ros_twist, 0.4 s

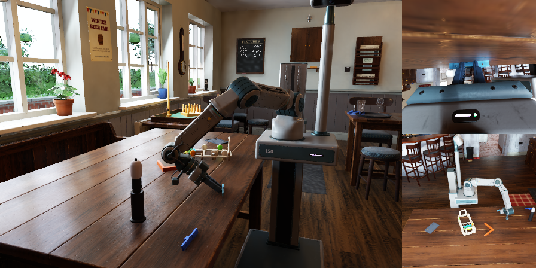R 467 -218 15, -22 77 -60, -96 -27 0, 17. Base. Camera 1532 97 444, -92 -33 -19, -34 94 0

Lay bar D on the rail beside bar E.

twist: {linear: {x: -0.027, y: -0.016, z: 0.067}, angular: {x: 0.00, y: 0.00, z: 0.00}}
gripper: {position: 0.013}
cmd_vel: {linear: {x: 0.000, y: 0.000}, angular: {z: 0.000}}
